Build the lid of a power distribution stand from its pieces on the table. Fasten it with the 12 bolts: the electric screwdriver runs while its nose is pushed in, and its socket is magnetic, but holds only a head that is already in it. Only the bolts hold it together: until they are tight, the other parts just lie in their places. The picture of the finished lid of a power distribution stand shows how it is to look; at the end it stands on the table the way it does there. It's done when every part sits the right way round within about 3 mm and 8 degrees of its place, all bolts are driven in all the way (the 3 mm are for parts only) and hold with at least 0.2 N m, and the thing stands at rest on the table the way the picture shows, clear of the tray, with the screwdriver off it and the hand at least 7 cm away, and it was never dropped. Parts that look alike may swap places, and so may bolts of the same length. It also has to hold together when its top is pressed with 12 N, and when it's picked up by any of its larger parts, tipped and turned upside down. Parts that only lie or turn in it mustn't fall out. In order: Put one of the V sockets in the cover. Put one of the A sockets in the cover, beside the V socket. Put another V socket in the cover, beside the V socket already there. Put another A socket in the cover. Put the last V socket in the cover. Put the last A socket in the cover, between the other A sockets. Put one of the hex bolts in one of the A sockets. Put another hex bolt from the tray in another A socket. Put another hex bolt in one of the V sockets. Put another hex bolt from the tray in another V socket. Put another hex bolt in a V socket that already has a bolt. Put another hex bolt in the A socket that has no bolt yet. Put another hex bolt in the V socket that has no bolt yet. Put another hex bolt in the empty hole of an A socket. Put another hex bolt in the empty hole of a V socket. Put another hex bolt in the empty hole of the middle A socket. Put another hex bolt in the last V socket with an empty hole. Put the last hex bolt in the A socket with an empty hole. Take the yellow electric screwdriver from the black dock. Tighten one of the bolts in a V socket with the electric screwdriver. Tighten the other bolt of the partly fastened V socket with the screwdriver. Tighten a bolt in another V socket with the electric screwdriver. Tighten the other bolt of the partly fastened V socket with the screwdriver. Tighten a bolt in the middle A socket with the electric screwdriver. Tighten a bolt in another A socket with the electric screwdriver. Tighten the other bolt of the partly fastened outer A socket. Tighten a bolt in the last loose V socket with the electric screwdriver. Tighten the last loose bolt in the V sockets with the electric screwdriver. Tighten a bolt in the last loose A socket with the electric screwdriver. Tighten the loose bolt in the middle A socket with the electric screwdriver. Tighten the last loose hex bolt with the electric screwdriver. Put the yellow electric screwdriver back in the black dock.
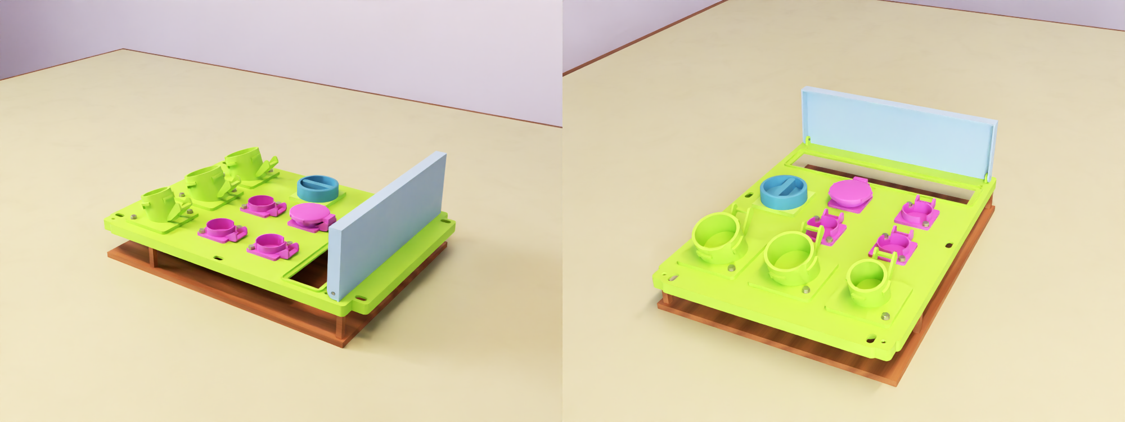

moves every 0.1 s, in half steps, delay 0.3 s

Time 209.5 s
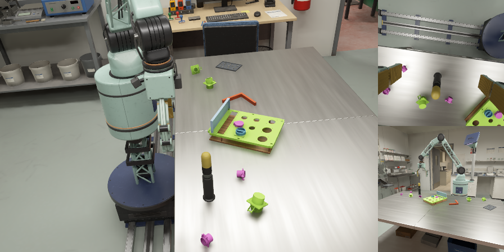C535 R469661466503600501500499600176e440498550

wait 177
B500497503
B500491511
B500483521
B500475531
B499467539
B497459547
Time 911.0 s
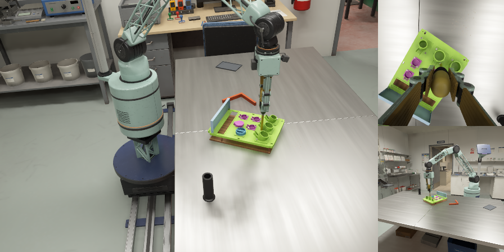C535 R566692553496600501495501400034e487553620

hold
R502510499
hold
hold
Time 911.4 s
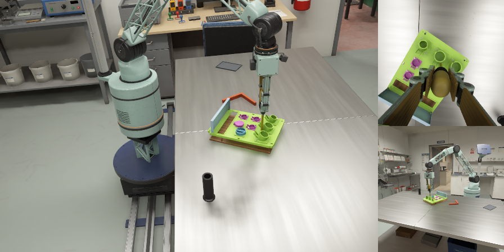C535 R566692553497600500495500400034e486552621

R500508500
hold
hold
hold
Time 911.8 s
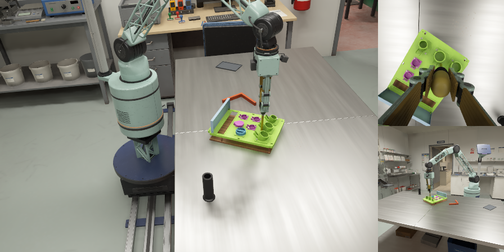C535 R566693553497600500495500400034e487553621

hold
hold
R500508500
R501510502
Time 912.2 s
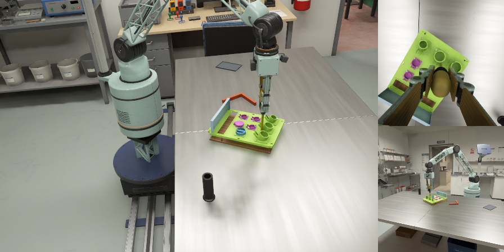C535 R566693553497600500495500400034e487552621

hold
hold
hold
hold
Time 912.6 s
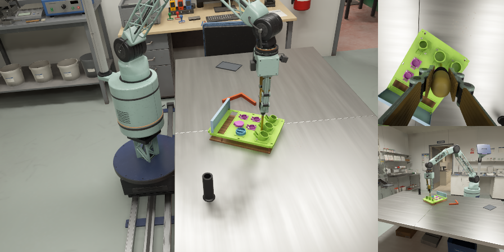C535 R566693553497600500495500400034e487552621

hold
hold
hold
hold
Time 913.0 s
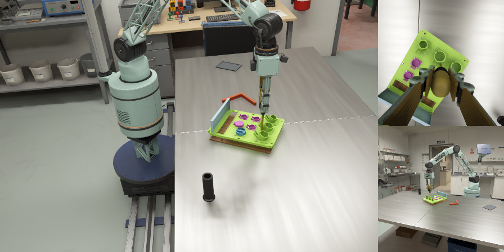C535 R566693553497600500495500400034e487552621

hold
hold
hold
hold
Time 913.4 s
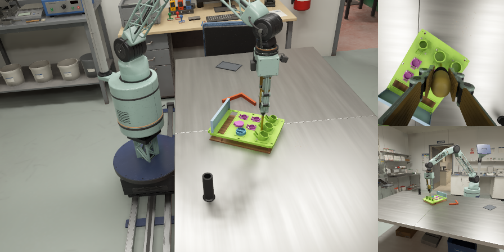C535 R566693553497600500495500400034e487552621

hold
hold
hold
hold
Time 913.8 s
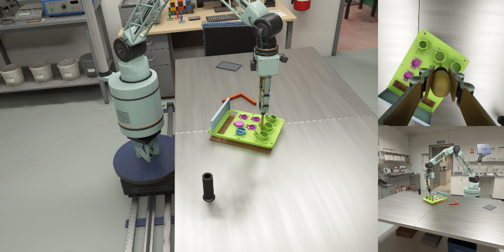C535 R566693553497600500495500400034e487552621

hold
hold
hold
hold
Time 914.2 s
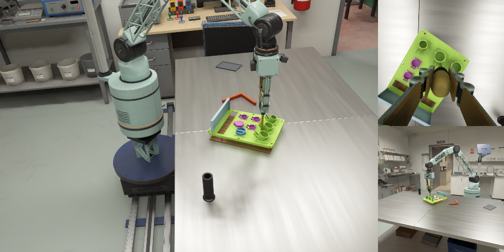C535 R566693553497600500495500400034e487552621

hold
hold
hold
hold
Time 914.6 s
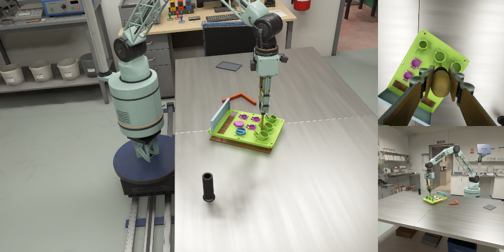C535 R566693553497600500495500400034e487552621

hold
hold
R500506500502500499500
hold
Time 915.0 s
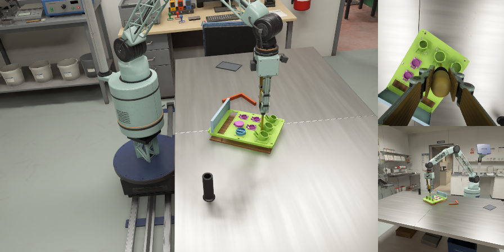C535 R566693553497600500496500400034e487552621

hold
hold
R501504502
R501500502
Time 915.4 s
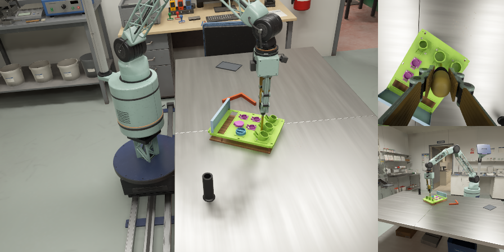C535 R566693553497600500495500400034e487552621

R501498502502494499500
R501498502502490499500
R501498502502492499500
R501494502
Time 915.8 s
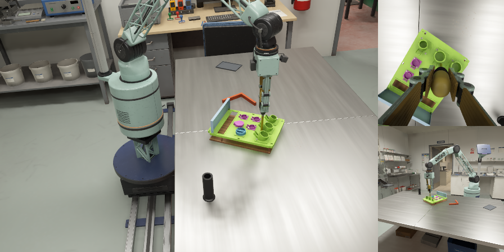C535 R566693553497600500496500400034e487552621

R500492500
R500490500
hold
R500496500
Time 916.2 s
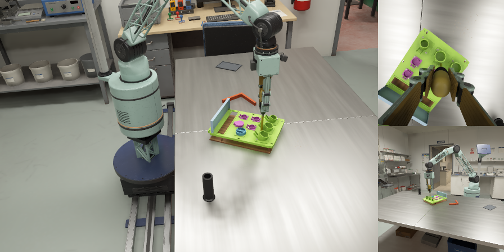C535 R566692554497600499500499400034e486552621

hold
hold
hold
hold
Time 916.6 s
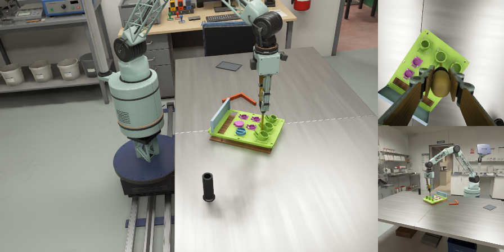C535 R566691554497600501500501400034e486552621

hold
hold
hold
hold
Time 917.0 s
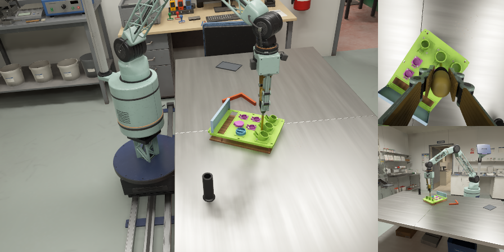C535 R566691554497600500500500400034e486552621

hold
hold
hold
hold
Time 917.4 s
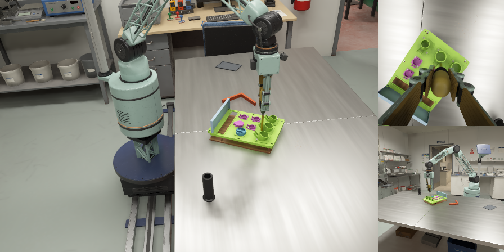C535 R566691554497600500500500400034e486552621

hold
hold
hold
hold
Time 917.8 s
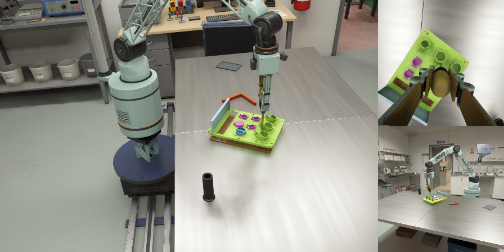C535 R566691554497600500500500400034e486552621

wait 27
R500496500
R499490498
R494476501
R482454509
R485444505
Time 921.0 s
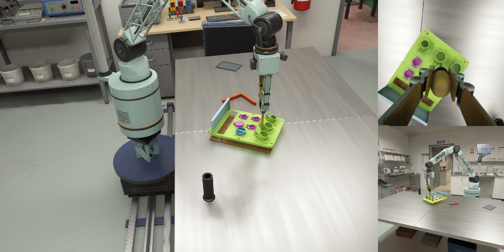C535 R566691554497600500500500400034e486552621

R505456487
R532484462
R556516441
R555530444
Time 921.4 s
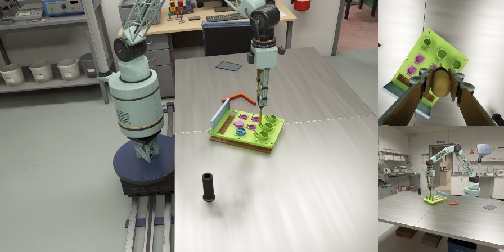C535 R564683555498600500500500400034e482547624

R528534466
R501524488
R492514497
R493512499
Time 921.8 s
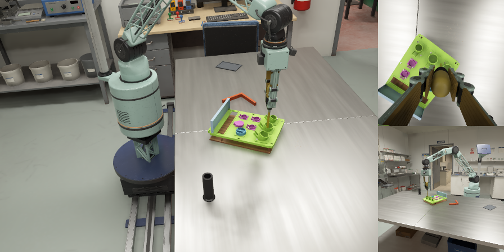C535 R572684545495600502500502400034e490558616

R496510500
R497506499
R499504498
R499504498
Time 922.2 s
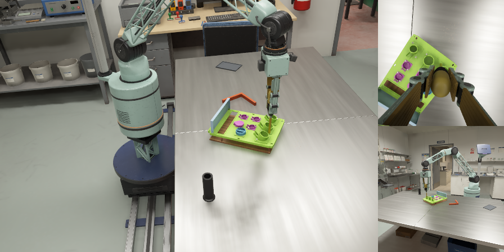C535 R572689543497600500500500400034e490559615

R497502499
R498500501
R498500501
R500502500
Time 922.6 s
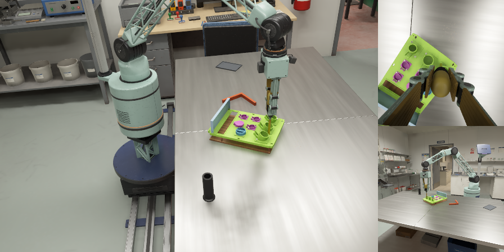C535 R572690543497600500500500400034e490559614

hold
hold
R500500500
hold
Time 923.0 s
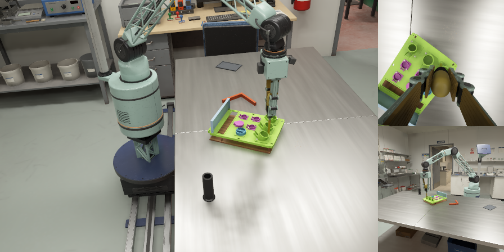C535 R571691543497600500500500400034e490559614

hold
hold
hold
hold
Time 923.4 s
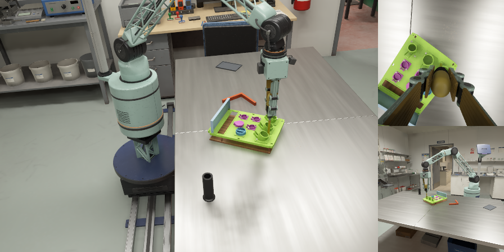C535 R571691543497600500500500400034e490559614

R502500499
R502502499
R502504499
R500508500
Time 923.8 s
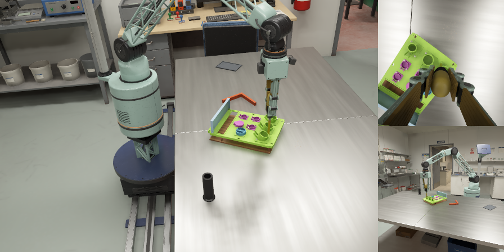C535 R571691543497600500500500400034e490559614

R500512500
R500512500
R500510500
R502510499
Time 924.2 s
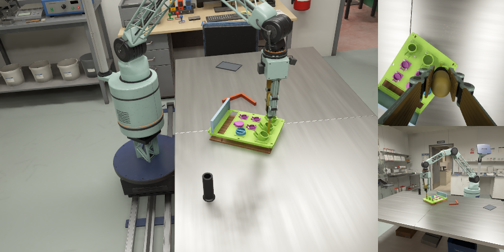C535 R571691543496600501500501400034e491560614

R502510499
hold
R502510499
R500510500
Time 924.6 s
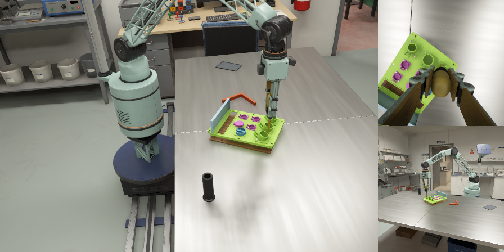C535 R571692543496600501500501400034e491560614

hold
hold
hold
hold
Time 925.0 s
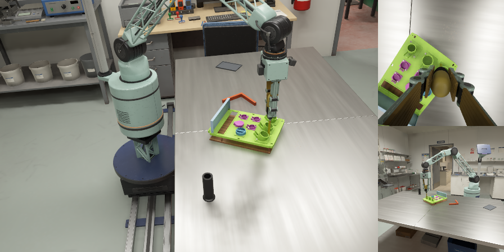C535 R571692543497600500500500400034e491560614

hold
hold
hold
R497510499
